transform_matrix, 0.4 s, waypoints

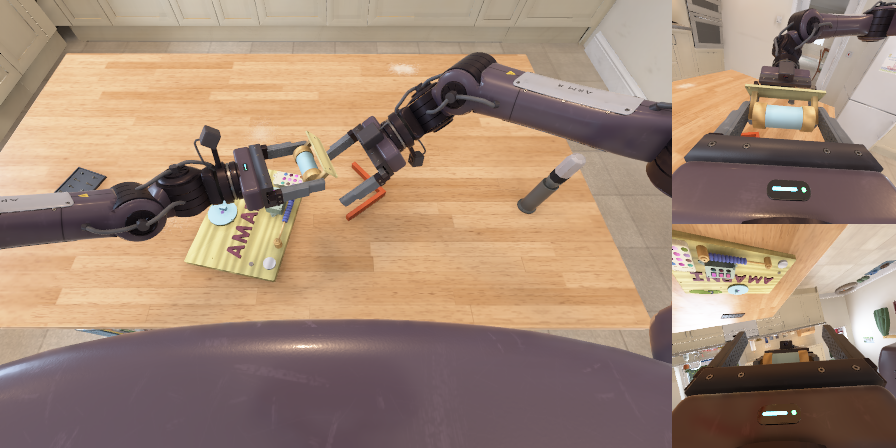R 469 1 231, -36 80 -48, -93 -33 14, 109. L 460 49 277, 32 -94 -8, -93 -33 14, 93. Base. Head 0 62. Camera 120 3 701, 47 0 -88, 0 -100 0
right matrix: 0.043 -0.932 -0.360 0.469 -0.497 -0.333 0.801 0.001 -0.866 0.144 -0.478 0.231; gripper: 0.109
left matrix: 0.162 -0.932 0.324 0.460 -0.031 -0.333 -0.942 0.049 0.986 0.143 -0.083 0.277; gripper: 0.093
base: 0.000 0.000 0.000
head: -0.001 1.082

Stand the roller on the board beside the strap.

right matrix: 0.043 -0.932 -0.360 0.469 -0.496 -0.333 0.802 0.000 -0.867 0.144 -0.476 0.231
left matrix: 0.162 -0.932 0.324 0.461 -0.033 -0.333 -0.942 0.049 0.986 0.142 -0.084 0.278; gripper: 0.083
base: 0.000 0.059 0.000
head: 0.000 1.080
